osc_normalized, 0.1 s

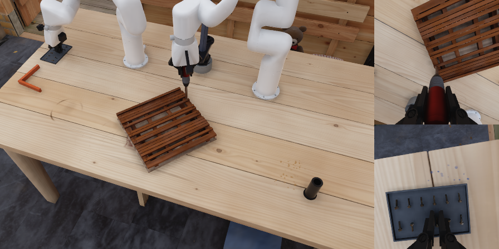R 127 -731 31, -4 -20 -98, -99 17 1, 8. L 272 13 217, 0 2 -100, 47 -88 -2, 32. Camera 1209 348 1122, -59 -21 -78, -32 95 -1

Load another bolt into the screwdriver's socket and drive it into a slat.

[0.000, 0.000, 0.000, 0.000, 0.000, 0.000, 1.00, 0.000, 0.000, 0.000, 0.000, 0.000, 0.000, 1.00]
